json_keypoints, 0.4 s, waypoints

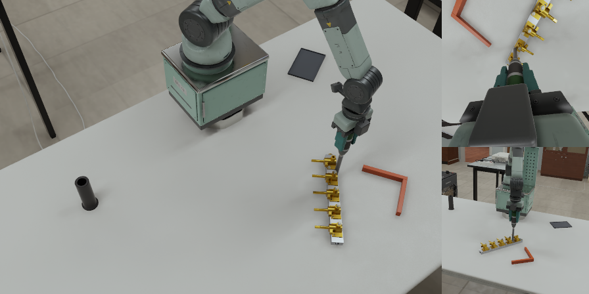R 440 127 177, 0 0 -100, 0 -100 0, 32. Camera 962 -648 1276, -50 35 -79, 57 82 0
{"arm": {"points": [440.2, 126.6, 297.2, 440.1, 152.8, 177.3, 440.1, 100.9, 177.2]}}

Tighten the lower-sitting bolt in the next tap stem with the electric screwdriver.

{"arm": {"points": [440.4, 126.7, 294.2, 440.1, 147.8, 174.2, 440.1, 105.8, 174.2]}}
